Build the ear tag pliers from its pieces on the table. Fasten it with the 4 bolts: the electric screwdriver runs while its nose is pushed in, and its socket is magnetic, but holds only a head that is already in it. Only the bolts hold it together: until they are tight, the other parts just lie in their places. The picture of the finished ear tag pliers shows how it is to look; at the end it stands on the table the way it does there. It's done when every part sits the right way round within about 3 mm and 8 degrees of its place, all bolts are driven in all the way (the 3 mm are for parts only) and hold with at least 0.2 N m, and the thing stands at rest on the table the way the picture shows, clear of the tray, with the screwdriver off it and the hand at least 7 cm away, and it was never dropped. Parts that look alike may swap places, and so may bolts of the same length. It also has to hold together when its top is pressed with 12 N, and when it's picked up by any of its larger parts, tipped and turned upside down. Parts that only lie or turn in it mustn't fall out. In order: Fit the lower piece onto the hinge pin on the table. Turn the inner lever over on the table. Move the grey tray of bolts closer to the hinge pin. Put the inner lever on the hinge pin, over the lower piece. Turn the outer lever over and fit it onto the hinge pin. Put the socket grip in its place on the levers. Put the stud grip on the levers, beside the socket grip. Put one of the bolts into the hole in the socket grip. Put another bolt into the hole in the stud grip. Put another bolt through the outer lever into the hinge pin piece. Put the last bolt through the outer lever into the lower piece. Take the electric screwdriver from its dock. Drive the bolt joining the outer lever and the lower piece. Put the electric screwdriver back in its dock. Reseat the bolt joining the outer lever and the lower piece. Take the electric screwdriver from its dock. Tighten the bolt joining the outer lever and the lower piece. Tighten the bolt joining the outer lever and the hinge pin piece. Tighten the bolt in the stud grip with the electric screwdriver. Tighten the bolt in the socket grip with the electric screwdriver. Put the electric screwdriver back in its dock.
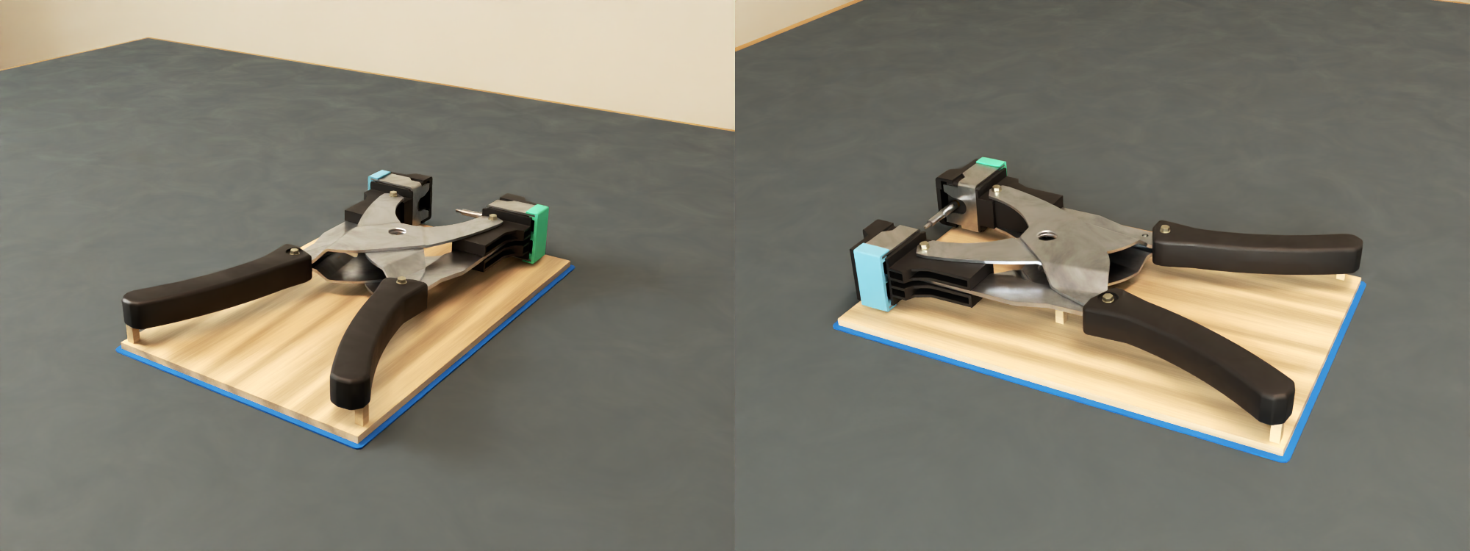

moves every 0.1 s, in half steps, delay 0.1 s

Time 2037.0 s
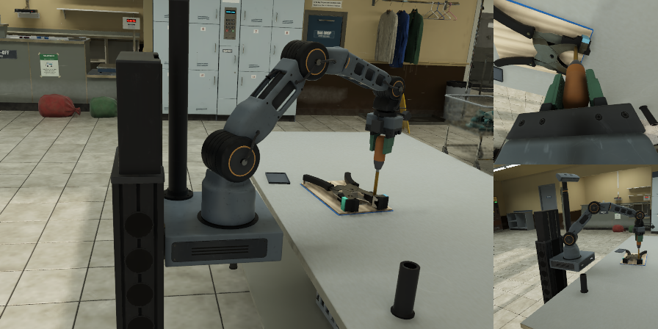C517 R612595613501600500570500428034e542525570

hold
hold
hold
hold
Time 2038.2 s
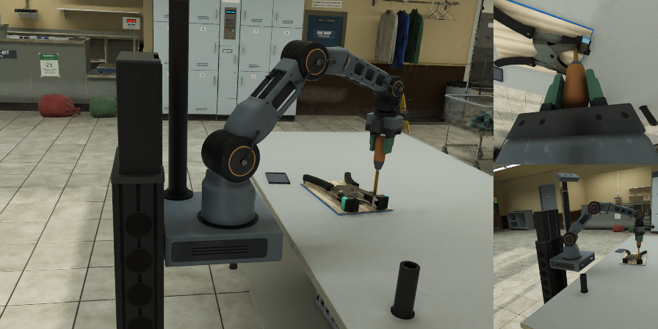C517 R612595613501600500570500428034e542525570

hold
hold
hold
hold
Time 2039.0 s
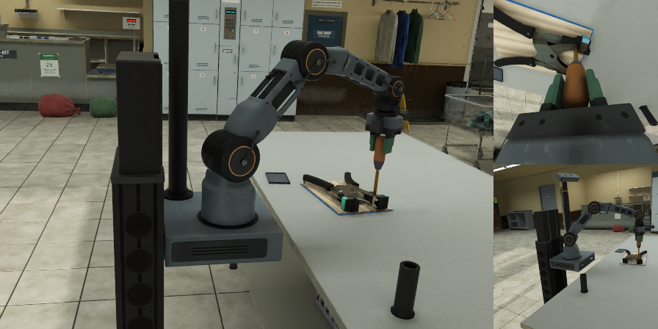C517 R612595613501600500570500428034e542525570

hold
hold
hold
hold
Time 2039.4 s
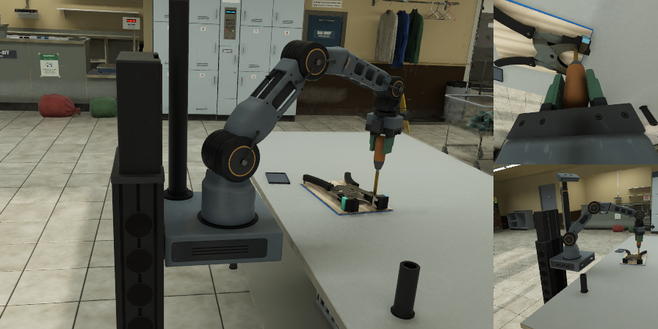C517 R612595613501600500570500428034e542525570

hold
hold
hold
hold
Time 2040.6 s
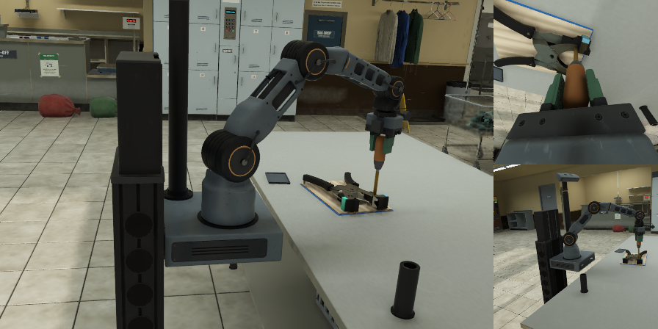C517 R612595613501600500570500428034e542525570

hold
hold
hold
hold
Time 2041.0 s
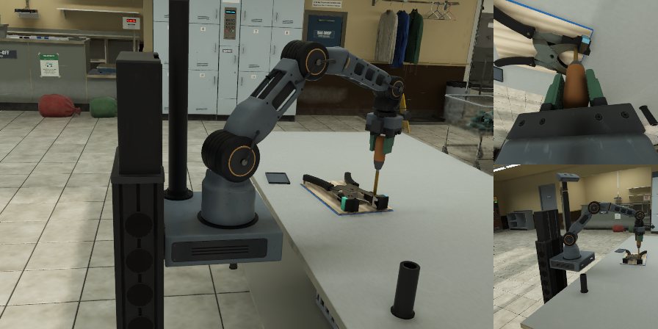C517 R612595613501600500570500428034e542525570

hold
hold
hold
hold
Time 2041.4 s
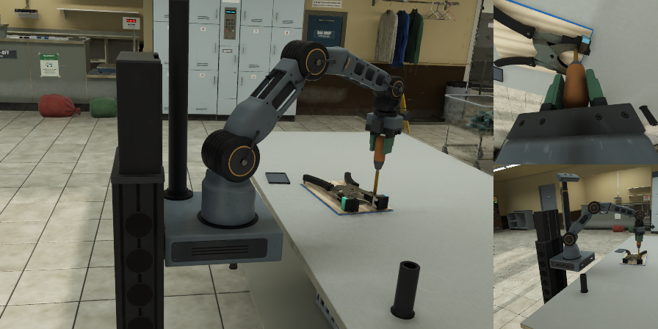C517 R612595613501600500570500428034e542525570

hold
hold
hold
hold
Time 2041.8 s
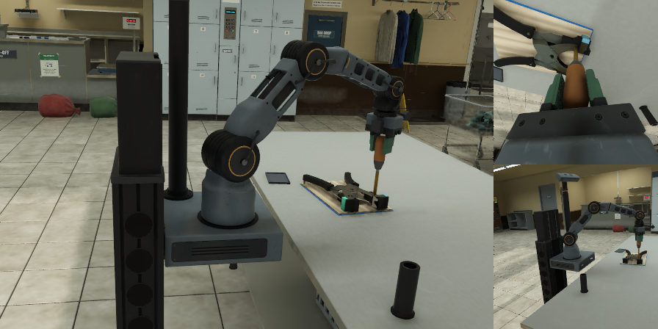C517 R612595613501600500570500428034e542525570

hold
hold
hold
hold
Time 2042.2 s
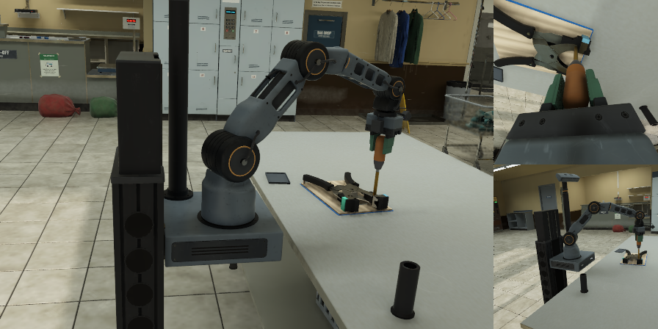C517 R612595613501600500570500428034e542525570

hold
hold
hold
hold
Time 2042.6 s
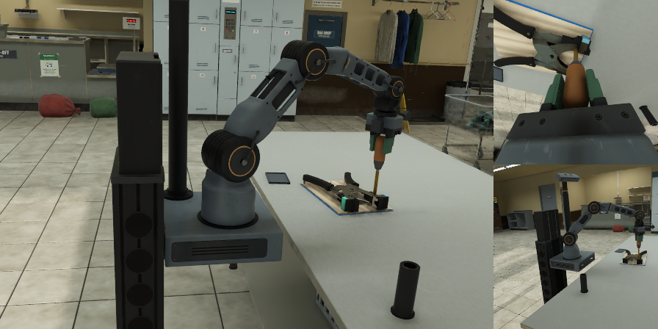C517 R612595613501600500570500428034e542525570

hold
hold
hold
hold
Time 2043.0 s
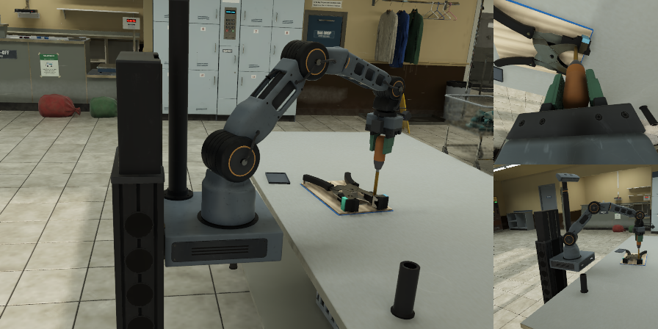C517 R612595613501600500570500428034e542525570

hold
hold
hold
hold
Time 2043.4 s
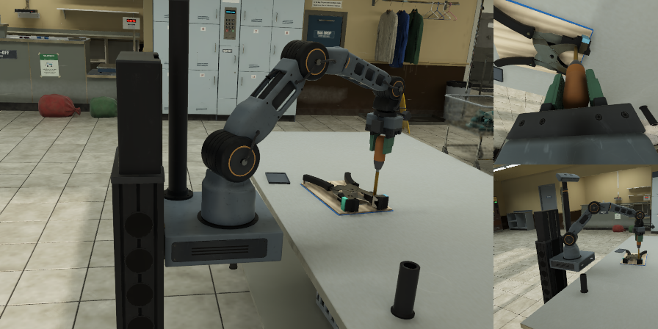C517 R612595613501600500570500428034e542525570

hold
hold
hold
hold
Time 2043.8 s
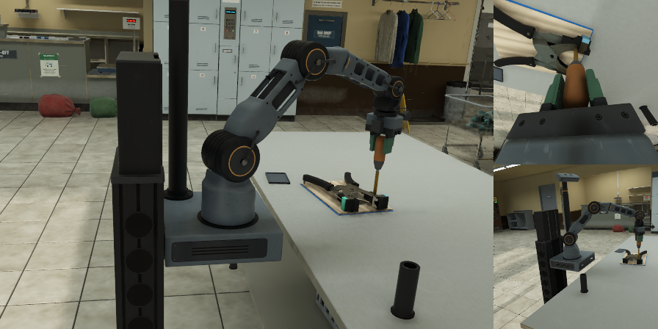C517 R612595613501600500570500428034e542525570

hold
hold
hold
hold
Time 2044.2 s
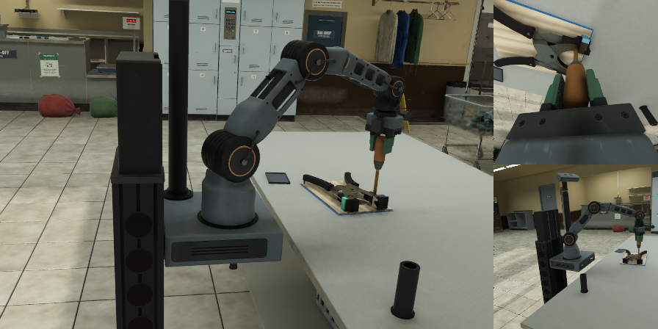C517 R612595613501600500570500428034e542525570

hold
hold
hold
hold
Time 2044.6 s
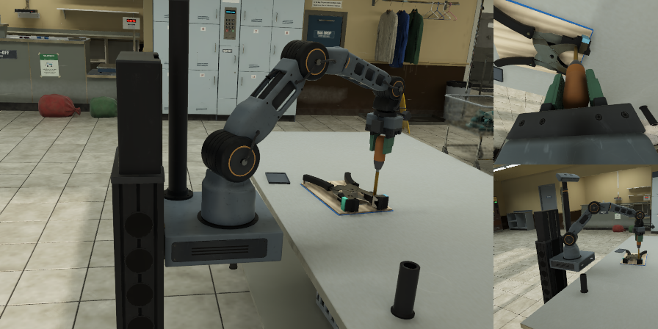C517 R612595613501600500570500428034e542525570

hold
hold
hold
hold
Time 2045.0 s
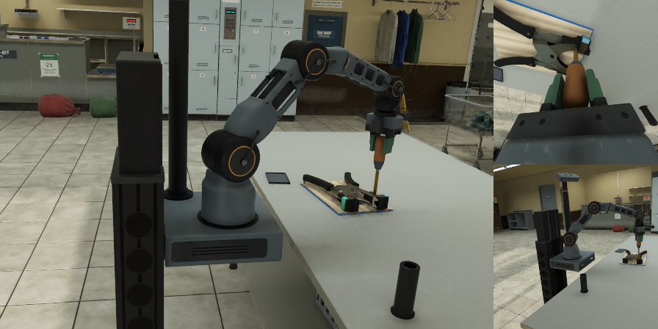C517 R612595613501600500570500428034e542525570

hold
hold
R500508500
R500502500
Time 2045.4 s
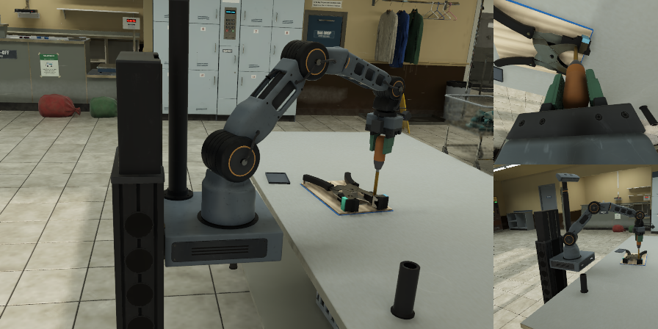C517 R612595613501600500570500428034e542525570

R500494500
R498486500
R492478499
R477466495
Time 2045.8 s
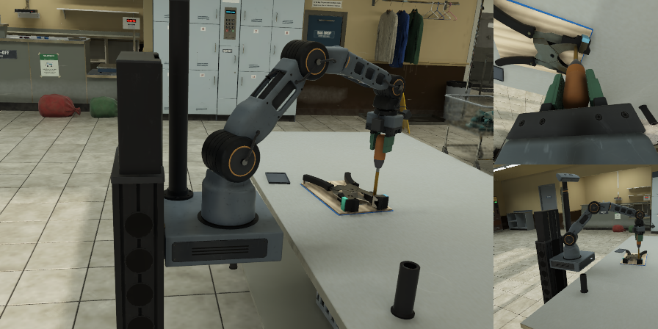C517 R612594613500600500570500428034e542524569

R460466490
R443476484
R435486481500502502500
R435500483
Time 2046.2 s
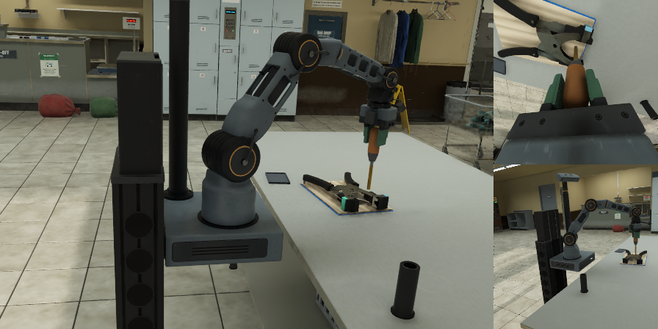C517 R604588612501600500570500428034e535518566

R445512486
R462516489
R479514493
hold
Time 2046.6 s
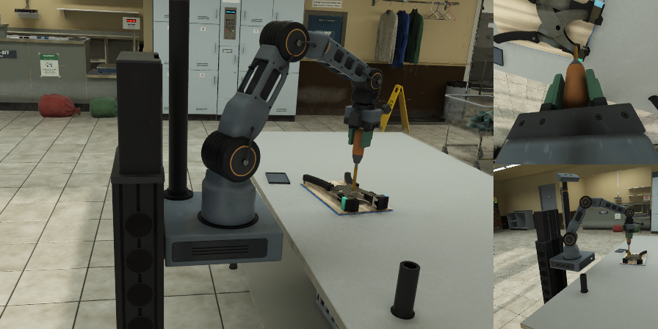C517 R593590609500600501569500428034e527513562

hold
hold
hold
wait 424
R496498499
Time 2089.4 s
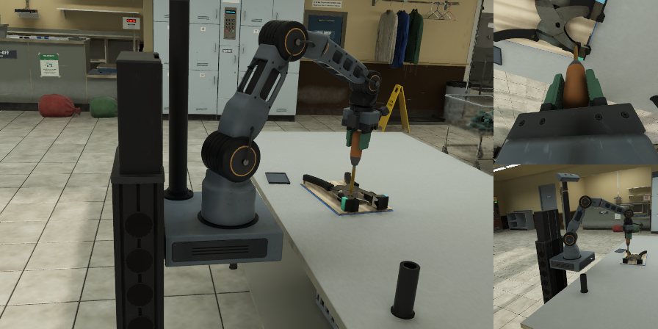C517 R592591608500600500569501428034e527513562

R490496498
R481496495
R479498493
R483502494
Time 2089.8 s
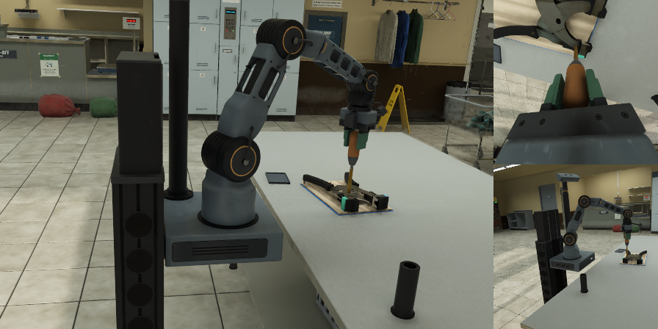C517 R590591608500600500569501428034e525512561

R488508498
R494508499
R496508499
R502504500
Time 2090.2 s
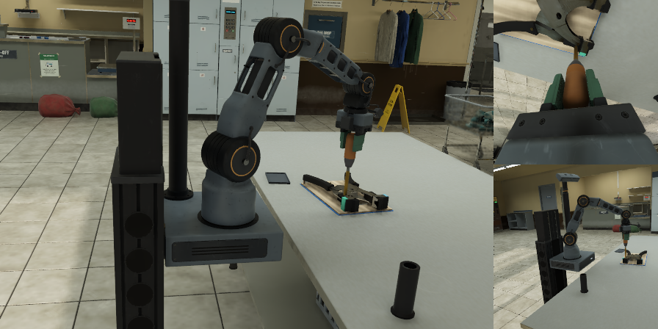C517 R587593607500600500569501428034e524511560

R504502501500500498500
R506498501
R504498499
R504496499
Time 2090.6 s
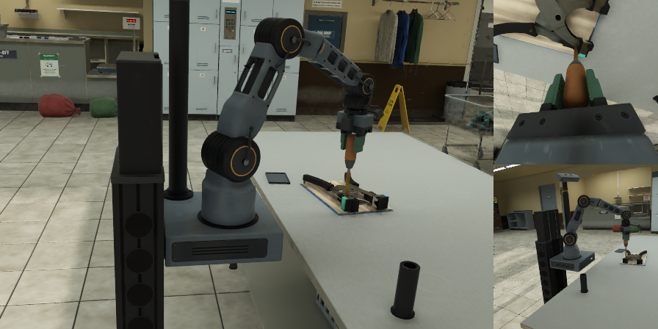C517 R588593607500600500569500428034e524511561

hold
hold
hold
hold
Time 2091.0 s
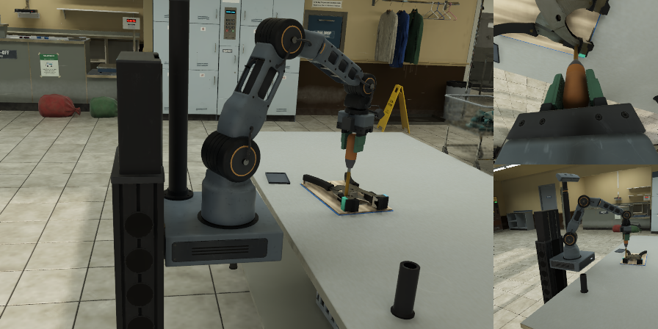C517 R588593607500600501569501428034e525512561

R500498498
R500494498
R500486498
R504484501
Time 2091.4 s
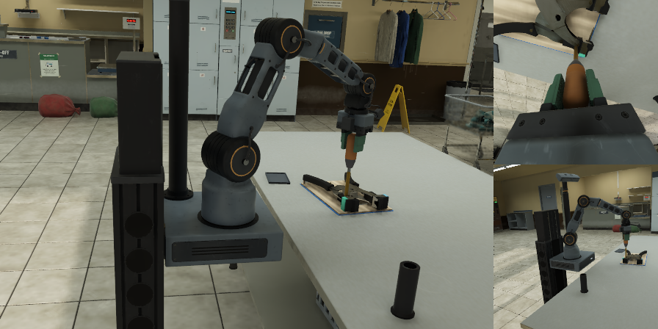C517 R588593607500600501569500428034e524511561

R511486504
R517492506
R519496505
R513498504
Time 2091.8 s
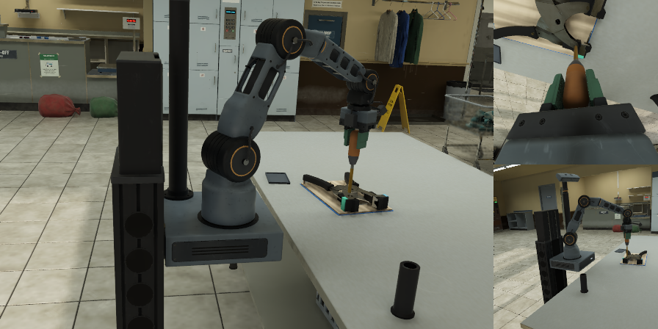C517 R590591608500600500569500428034e525512561

hold
R502498500
hold
hold
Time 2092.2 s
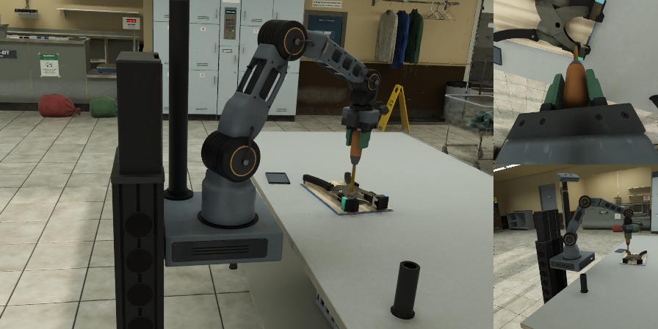C517 R592591608500600500569500428034e526513562

hold
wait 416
R498498498
R493498497
R491498495
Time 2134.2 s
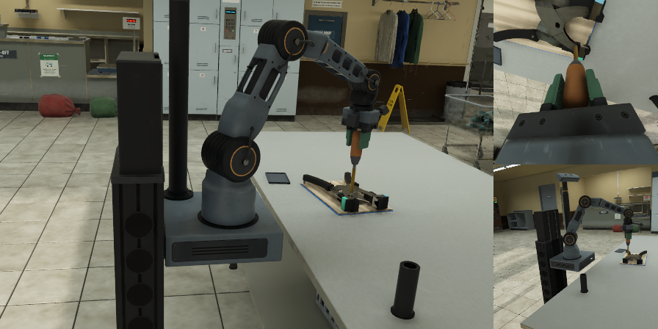C517 R592591608500600500569500428034e526513562

R491500493
R491502493
R495504497
R498502498500498502500
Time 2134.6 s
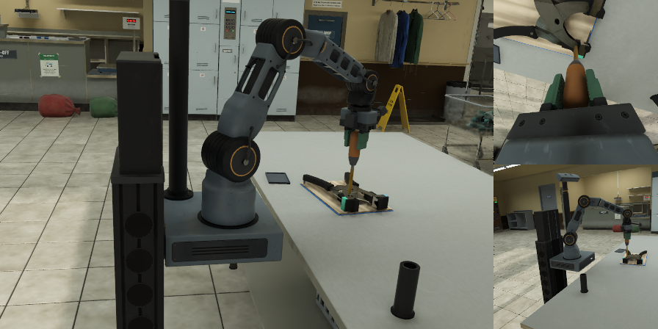C517 R590591607500600500569500428034e525512561

hold
R500498500500500500500
hold
hold
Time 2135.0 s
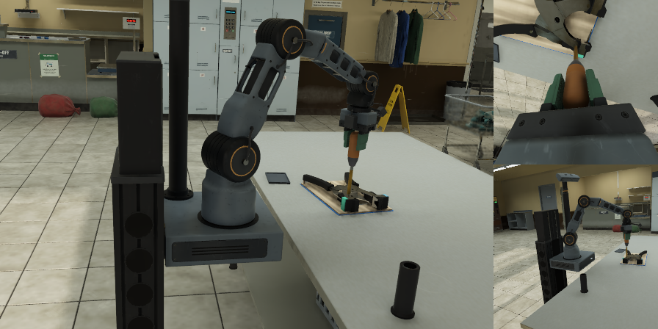C517 R590592607500600500570500428034e525512561

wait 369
R500500498
hold
R500500500
R500500500
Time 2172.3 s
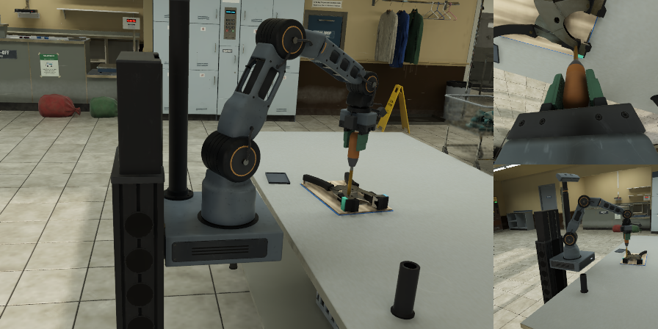C517 R590592607500600500569500428034e525512561

R500502500
R500502498
R500502500
R500502500
